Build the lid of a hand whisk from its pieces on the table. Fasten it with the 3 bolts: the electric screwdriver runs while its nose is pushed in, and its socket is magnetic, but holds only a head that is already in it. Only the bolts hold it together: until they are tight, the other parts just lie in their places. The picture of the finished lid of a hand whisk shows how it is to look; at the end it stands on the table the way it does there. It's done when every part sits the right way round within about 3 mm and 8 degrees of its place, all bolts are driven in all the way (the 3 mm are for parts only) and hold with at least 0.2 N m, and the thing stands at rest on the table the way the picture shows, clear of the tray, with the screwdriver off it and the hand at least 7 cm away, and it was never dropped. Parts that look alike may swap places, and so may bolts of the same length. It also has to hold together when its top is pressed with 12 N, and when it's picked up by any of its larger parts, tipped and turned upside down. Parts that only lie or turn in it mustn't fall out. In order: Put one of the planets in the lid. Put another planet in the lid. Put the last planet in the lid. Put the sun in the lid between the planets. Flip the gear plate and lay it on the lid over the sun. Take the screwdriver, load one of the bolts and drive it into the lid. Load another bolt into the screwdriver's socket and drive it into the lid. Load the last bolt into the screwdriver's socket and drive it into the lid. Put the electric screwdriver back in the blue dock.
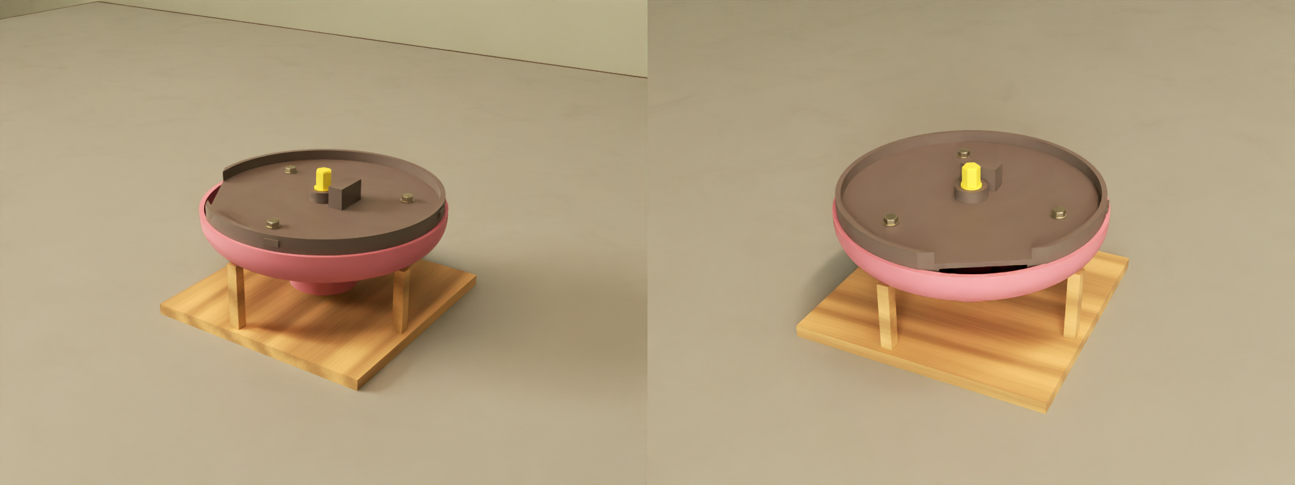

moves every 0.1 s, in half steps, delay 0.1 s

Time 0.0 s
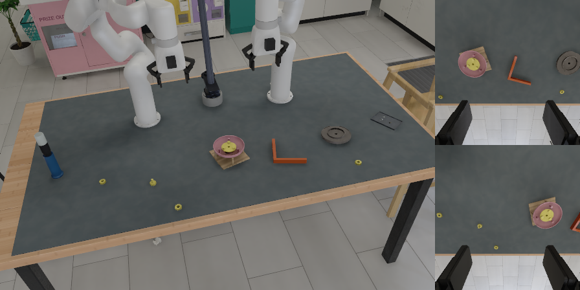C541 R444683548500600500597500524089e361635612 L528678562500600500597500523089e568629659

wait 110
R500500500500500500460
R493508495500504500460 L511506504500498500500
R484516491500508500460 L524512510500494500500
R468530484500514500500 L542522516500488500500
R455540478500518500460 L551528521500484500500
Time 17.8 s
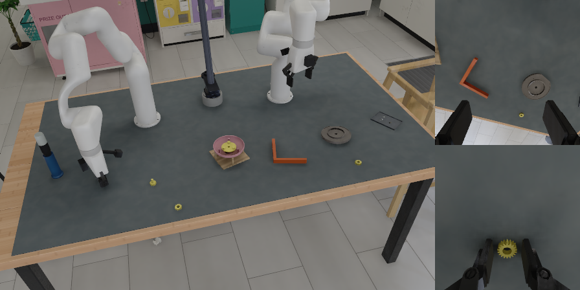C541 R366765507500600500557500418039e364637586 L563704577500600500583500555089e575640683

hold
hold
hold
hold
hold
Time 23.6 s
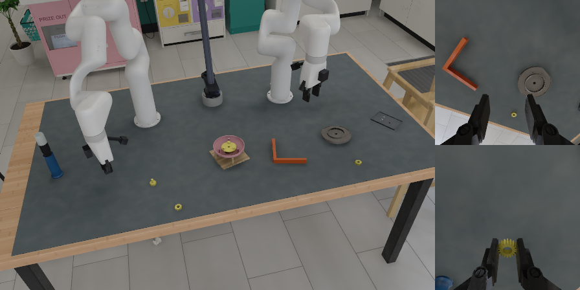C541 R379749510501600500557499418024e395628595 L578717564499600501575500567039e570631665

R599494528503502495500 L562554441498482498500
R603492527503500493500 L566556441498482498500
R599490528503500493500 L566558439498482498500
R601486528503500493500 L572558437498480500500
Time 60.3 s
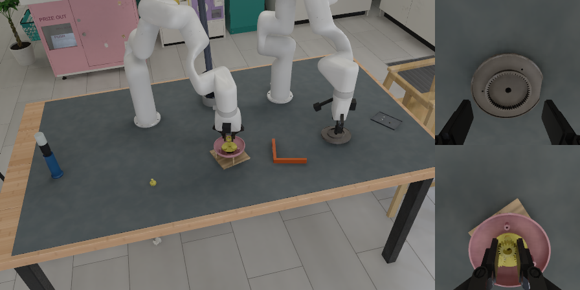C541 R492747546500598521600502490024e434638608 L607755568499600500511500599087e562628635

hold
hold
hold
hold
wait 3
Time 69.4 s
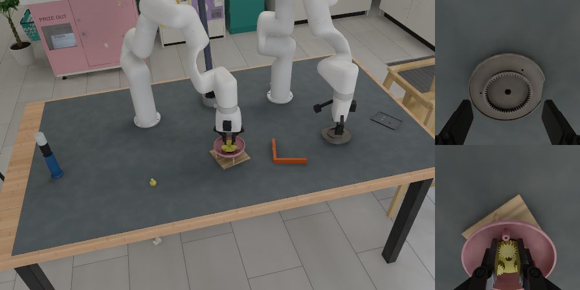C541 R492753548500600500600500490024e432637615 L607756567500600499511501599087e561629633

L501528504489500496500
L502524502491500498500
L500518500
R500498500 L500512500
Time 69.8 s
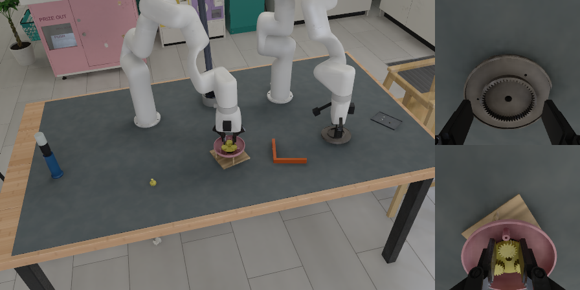C541 R492753548500600500600500490031e432638615 L607762568502600493511507599087e560629629

R500484502e493496505 L500510498500500498500
R502466502 L502508500
R502448502
R493442497500502500488 L500500498500500500460
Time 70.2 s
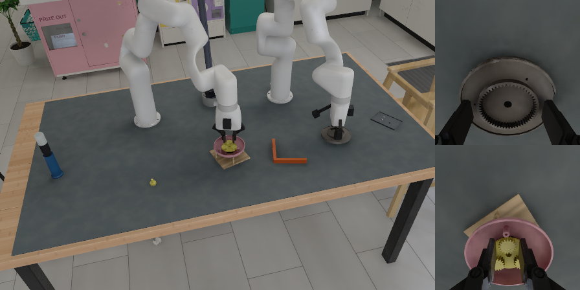C541 R493748548500600500600500490031e428635615 L607764568502600493511507599087e559630627

R473454485500512500500e462482493 L498500498500500500460
R449474467500522502500 L500500500500500500460
R428498455502528502500 L500500502500500500460
R417508447500532500500e479492486 L500500500500500500490
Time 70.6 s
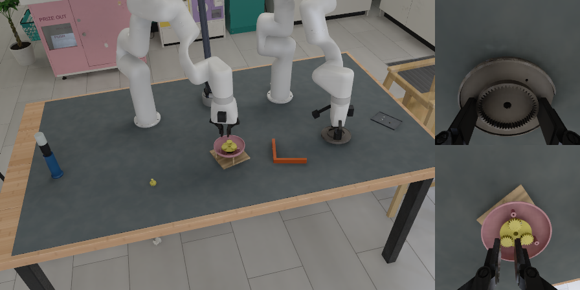C541 R486740543500600500598500480019e420632613 L607764568502600493511507599076e559630627

R404514447500536500500 L500500500500500500490
R407512449500536500500 L500500500500500500490
R406514447500536502500e496498491
R411514448500534502500
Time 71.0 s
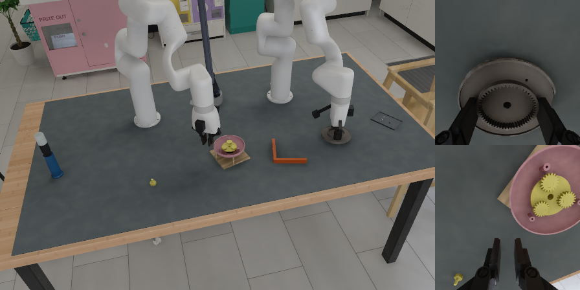C541 R466743532501600500590500456019e417630610 L607764568503600493511507599075e559630627

R410514446500534500500
R408512444500536500500
R412510444498534500500e508502476
R408512442498536500500
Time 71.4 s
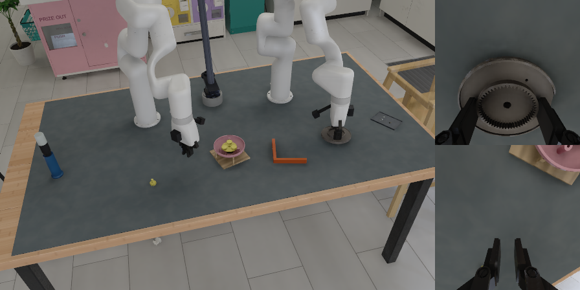C541 R447746520500600501576500435019e417631605 L607764568503600493511507599075e559630627

R408514444498536500500
R411512450500534500500e518510466
R420512454500532500500
R432514462498530500500
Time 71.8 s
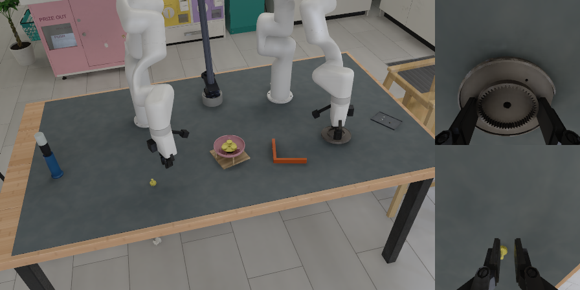C541 R428748509500600500556500417019e421633597 L607764568503600493511507599075e559630627

R448520473498520500500
R457520478498512500500
R477520486
R488520492
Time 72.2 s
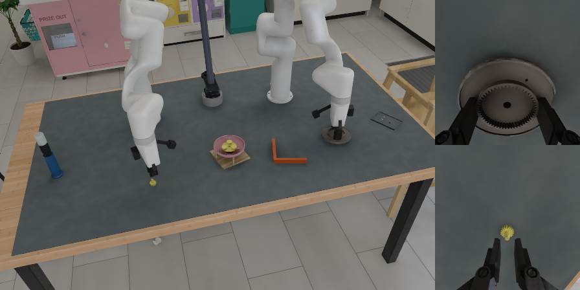C541 R418752503500600500545500411019e424635592 L607764568503600493511507599075e559630627

R498514498
hold
hold
hold
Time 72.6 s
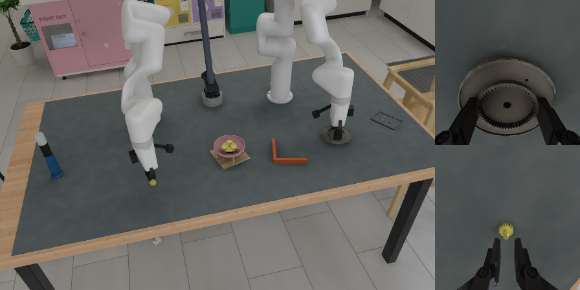C541 R417754503500600499545500411019e424636590 L607764568503600493511507599075e559630627

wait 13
R500504500500502500500
R501512504500508500500
R501520506500512500500
R501524504500512500500
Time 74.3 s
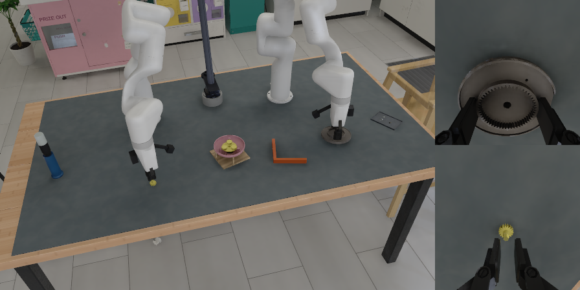C541 R417756503500600500542500409019e426636590 L607764568503600493511507599075e559630627

R502526502500510500500e522514488
R500524500
R500520500
R498512498
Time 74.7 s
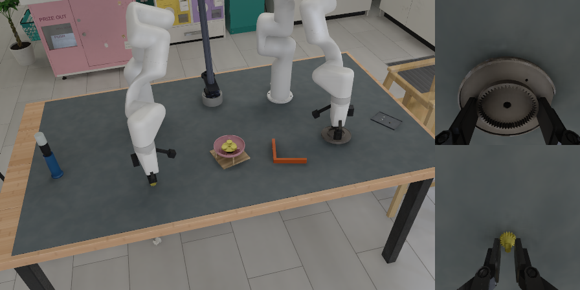C541 R417761504500600500537500407019e429639587 L607764568503600493511507599075e559630627

R504508501
R500506500
R498506500
hold
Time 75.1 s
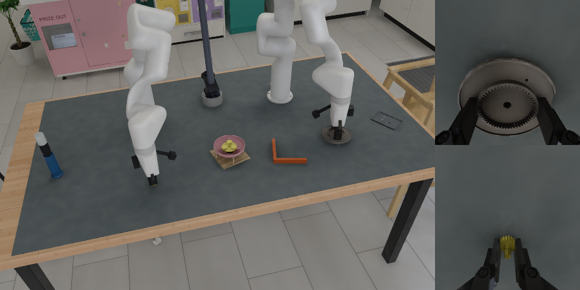C541 R417763503500600500537500407019e430639586 L607764568503600493511507599075e559630627

R500502500500500500491
R500502502500500500491
R500502502500500500491
R500502500500500500492
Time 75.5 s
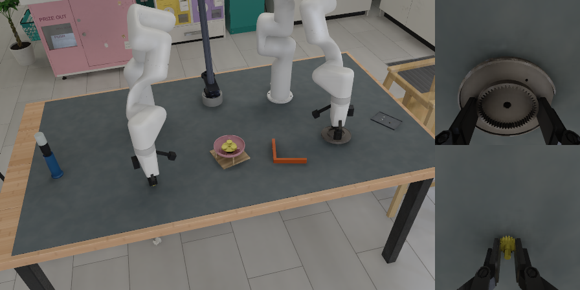C541 R417763504500600500536500407013e430639587 L607764568503600493511507599075e559630627

R502502498500500500495
R502502498500500500495
R502502500500500500495
hold
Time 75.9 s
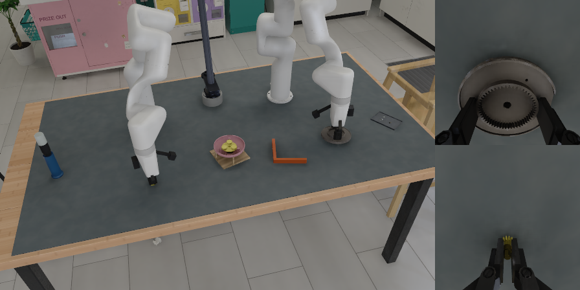C541 R417763504500600500536500407010e430639586 L607764568503600493511507599075e559630627

hold
hold
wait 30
R502492500
R502478500
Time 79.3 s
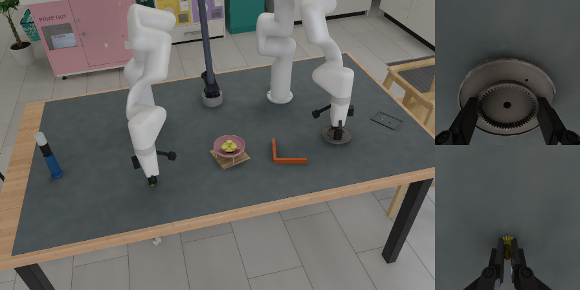C541 R417763504500600500537500407009e430639587 L607764568503600493511507599075e559630627

R504458499
R513442504e477478539
R526440509500504498500
R542448518499512496500
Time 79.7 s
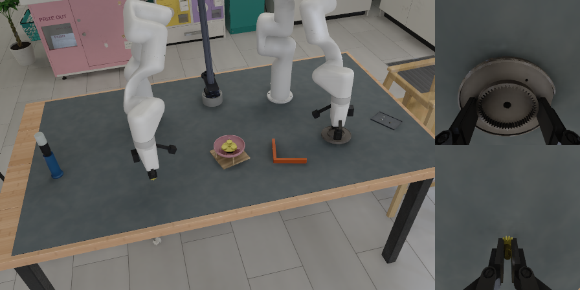C541 R420752504501600499536499407009e424635594 L607764568503600493511507599075e559630627

R556460528499522494500e481484550
R574472537497528493500
R586480545497532493500
R591486550498532490500e520506563
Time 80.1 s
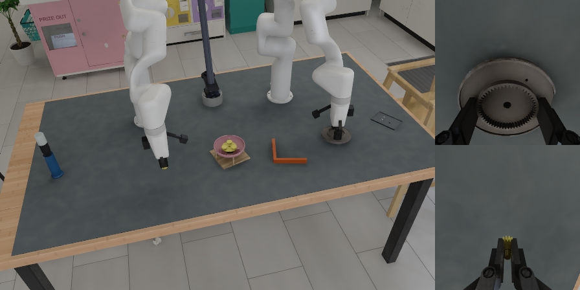C541 R434745512505600496517495402009e422632605 L607764568502600493511507599075e559630627

R593488551498532490500
R588488546498532490500
R587486542500530490500
R590484544500530488500
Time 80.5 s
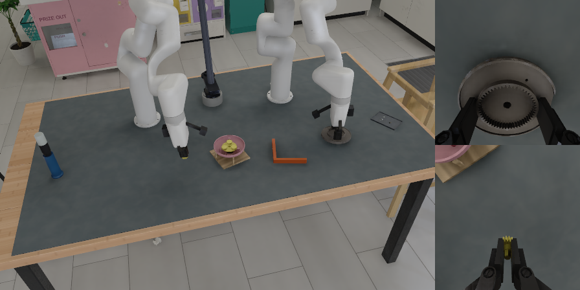C541 R453743522511599493493493400009e427635618 L607764568503600493511507599075e559630627

R593484547500530488500
R591488550500530488500
R591492548502530487500
R593494551502532487500
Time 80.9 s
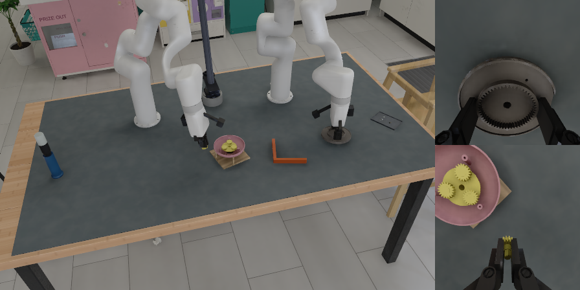C541 R473740532518598489470495405009e428639629 L607764568503600493511507599075e559630627

R582498545502532487500
R567502532502528487500
R551508521500520490500
R543516520
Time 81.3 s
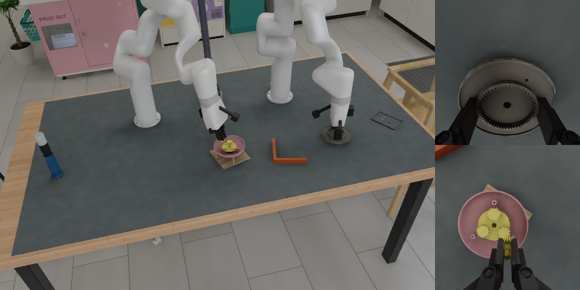C541 R488740540523596486451499413009e430642635 L607764568503600493511507599075e559630627

R528522517500502498500
R512524508e514510499
R502518502
R500510500
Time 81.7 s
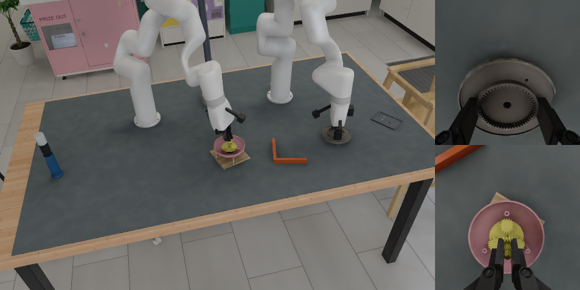C541 R491745542524596486451500413009e433644635 L607764568503600493511507599075e559630627

hold
hold
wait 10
R500500500500498500500
R500502500498494500500
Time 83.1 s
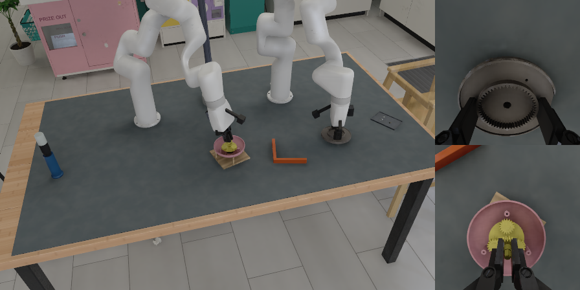C541 R491745542524596486451499413009e433644635 L607764568503600493511507599075e559630627

R502504500496488503500
R502508500496480503500
R502508500494476503500
R500510500494474503500
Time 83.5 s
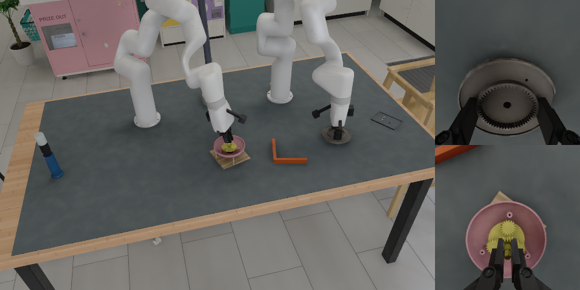C541 R492746542524596486463496407009e433643633 L607764568503600493511507599075e559630627

R502510502494474503500
R502506500494478503500
R505506503496484503500
R502504502496488503500
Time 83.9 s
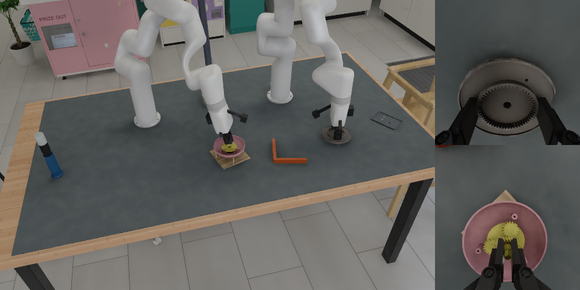C541 R492748542524596487478492403009e433642631 L607764568503600493511507599075e559630627

R500504498
R500506498500496500500
R500506500500496500500
R498504502498494500500
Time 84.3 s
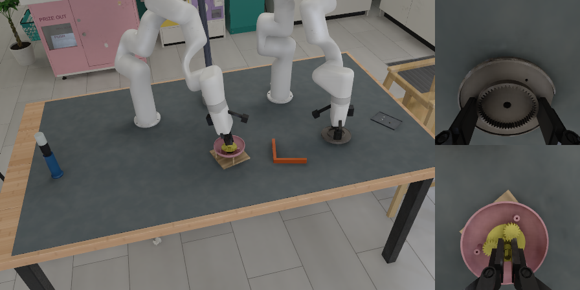C541 R492749542524596487483491402009e433642630 L607764568503600493511507599075e559630627

R496502503498498500500
R496502503502508500500
R496502503502510500500
R497502505500502500500e501504508
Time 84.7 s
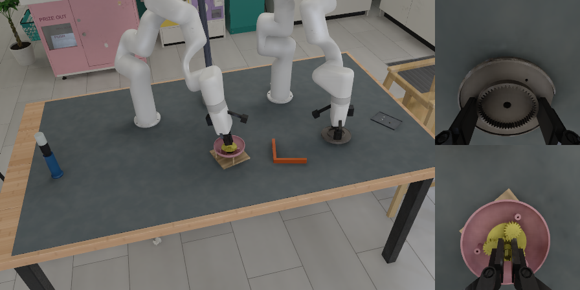C541 R492750543524596486480491402009e433642631 L607764568503600493511507599075e559630627

R496500503500496502500
R498500502503496506500
R500502502506498511500
R502502500509500513500
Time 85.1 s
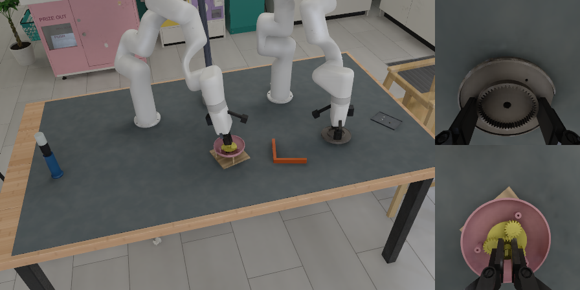C541 R491750543520597488482492402009e434643631 L607764568503600493511507599075e559630627

R500502500509494515500
R500500500507484515500
R498502498504486511500
R498502498503504504500
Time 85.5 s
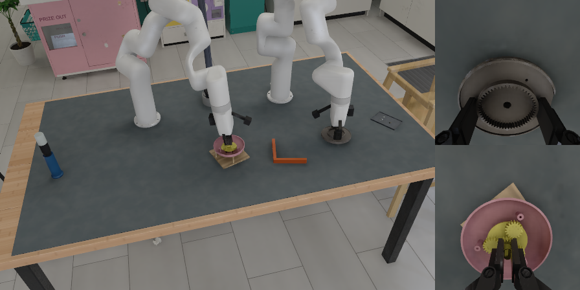C541 R492750543511599494490495401009e438645629 L607764568503600493511507599075e559630627

R498500498502522500500
R500500498502528500500
R502500498505518503500
R502500498506496509500
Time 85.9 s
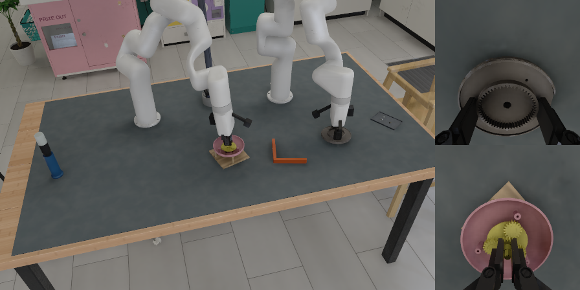C541 R491750543510599495476498403009e439646630 L607764568503600493511507599075e559630627

R504500497507484513500e519512490
R504502497507488513500
R502504498506496509500
R502506498503500506500
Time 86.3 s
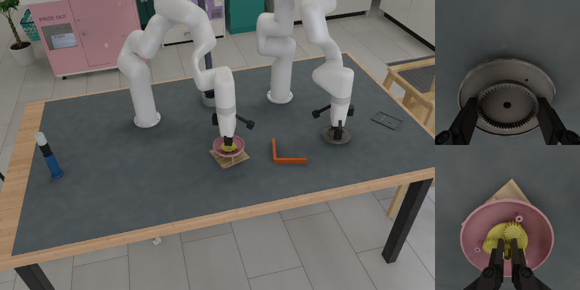C541 R492750542501600500483501401009e443648627 L607764568503600493511507599075e559630627

R500508500
R500500500500500500500
hold
hold
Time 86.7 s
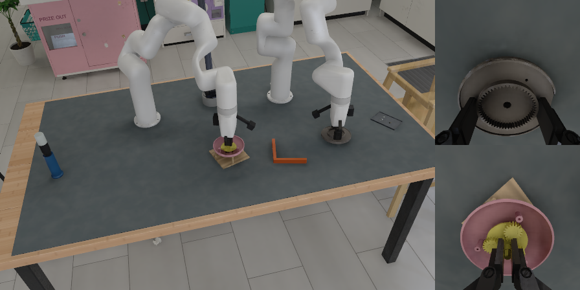C541 R492750542500600501483501401009e443649627 L607764568503600493511507599075e559630627

hold
hold
hold
hold
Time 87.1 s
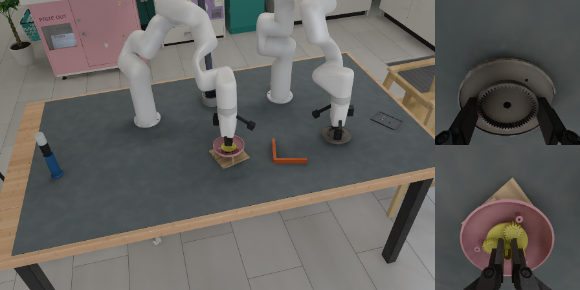C541 R492750542500600501483501401009e443649627 L607764568503600493511507599075e559630627

hold
hold
R500498500500496500500
hold
R502502500500502500500
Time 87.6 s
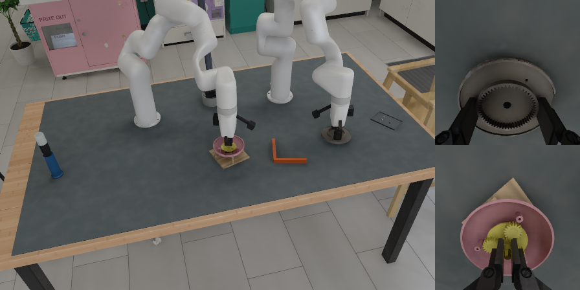C541 R492750542500600501485501401009e443648627 L607764568503600493511507599075e559630627

R502506500500510500500
R502506500500502500500
R502504502500492500500
R502504502500498498500
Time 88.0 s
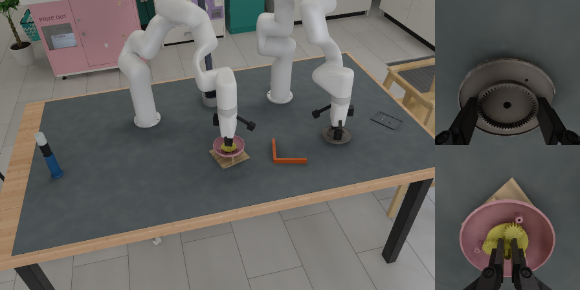C541 R492751542500600501484501401009e444649627 L607764568503600493511507599075e559630627

R500504502500508498500
R498504500500506500500
R500502500500498500500
R500502500500496500500
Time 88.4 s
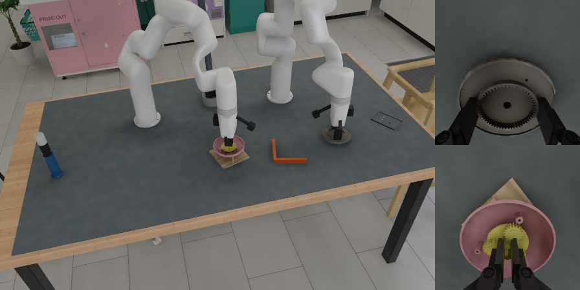C541 R492751542500600501482501402009e443649627 L607764568503600493511507599075e559630627

hold
hold
hold
hold
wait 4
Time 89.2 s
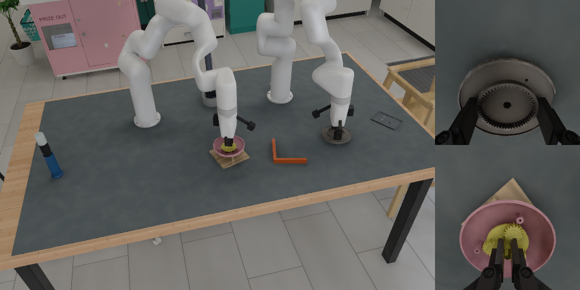C541 R492751542500600501483501401009e443648627 L607764568503600493511507599075e559630627

hold
hold
hold
hold
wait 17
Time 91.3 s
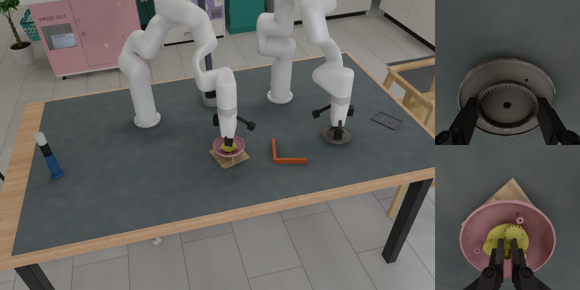C541 R492751542500600501483501401009e443648627 L607764568503600493511507599075e559630627

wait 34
R500502500500500500514 L500498500
R500502500500500500510 L502484500
L502466498
L500444498
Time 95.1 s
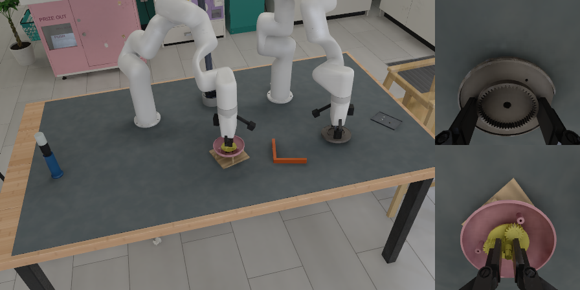C541 R492751542500600501483501401019e443648627 L607760567503600492511507599075e561629632

L490432500
L484424499
R498500500 L475424497501500504500
R496488501 L471440495499502515500
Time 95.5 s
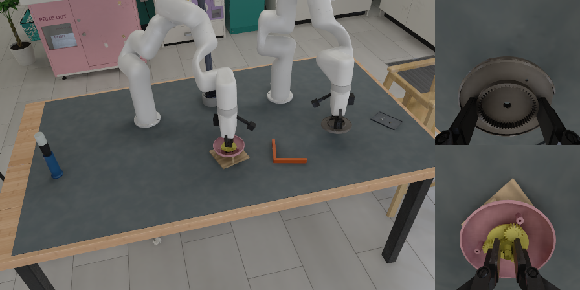C541 R492751542500600501483501401019e443648627 L604746567502600492511507599075e567628653

R496470501 L466454492497506527500
R500448500e481488510 L457466490495508536500
R500438502500500500517 L451468487491508538500
R504440499501504496500 L442472487491508538500
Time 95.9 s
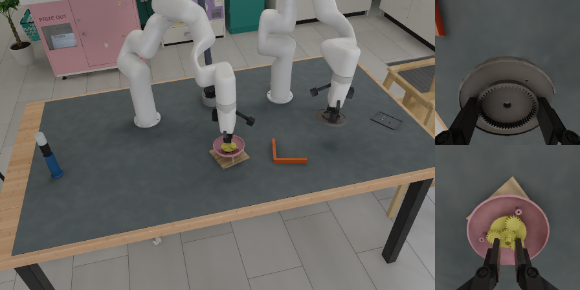C541 R492742543501600501483501401019e439646629 L595738565480597489513514598075e572630660

R506452497502508489500 L440474485491508538500
R506470499507514482500 L436478486491508538500
R508480499510518476500 L436480486489508539500
R506484497511522471500 L434478486489508539500
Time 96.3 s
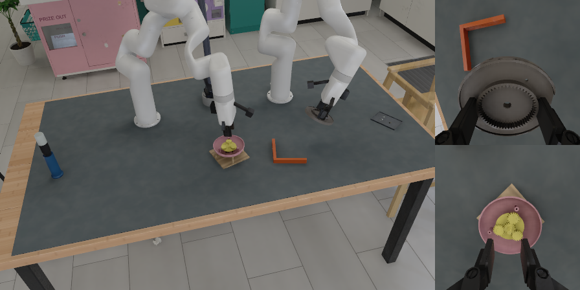C541 R493734542513599504474507404036e433641627 L582733562454587484514525596075e578632662

R508486500510522469500e468478490 L435478488489506537500
R506488501513520471500 L439478487489506537500
R506486499515520471500 L439478487489506537500
R506484499515520471500 L440476485489504537500
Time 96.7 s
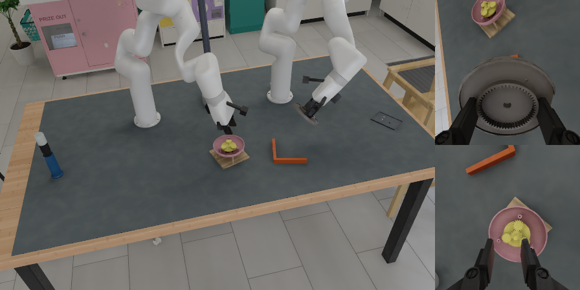C541 R494731542535593509463523410036e426636624 L569728559432571480510536593075e585635663

R508486500515520471500 L437474488489504537500
R510486500517520470500 L437474488487504537500
R508486499519518472500 L439474489487504537500
R506486499519518472500 L437474488487504537500
